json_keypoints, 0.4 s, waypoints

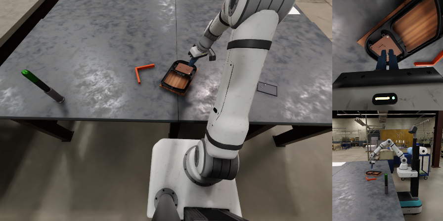R 623 26 89, 10 29 -95, -58 80 18, 6. Base. Camera -12 153 658, 48 2 -88, 4 -100 0
{"arm": {"points": [611.1, -8.5, 203.2, 630.5, 16.0, 86.7, 615.6, 36.6, 91.4]}, "base": [0.0, 0.0, 0.000]}

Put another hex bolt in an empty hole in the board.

{"arm": {"points": [617.8, 77.9, 187.3, 644.8, 92.5, 70.9, 628.8, 104.4, 70.4]}, "base": [0.1, 0.0, 0.000]}
